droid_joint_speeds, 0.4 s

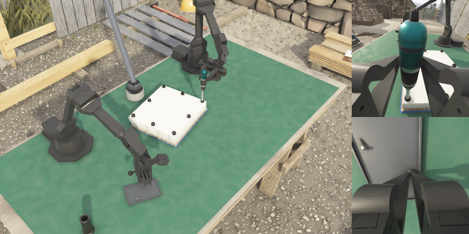R joints 10 25 95 0 59 -53, 492 -390 15, 0 0 -100, -89 46 1, 2. L joints 24 -1 128 99 57 54, 357 155 207, 14 -97 -21, -99 -14 0, 31. Camera 1256 -977 1271, -51 53 -67, 73 69 -1

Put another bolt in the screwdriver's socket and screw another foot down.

[-0.01, -0.18, 0.00, 0.28, 0.11, 0.24, 1.00, 0.00, 0.02, 0.01, 0.01, 0.00, -0.02, 0.60]
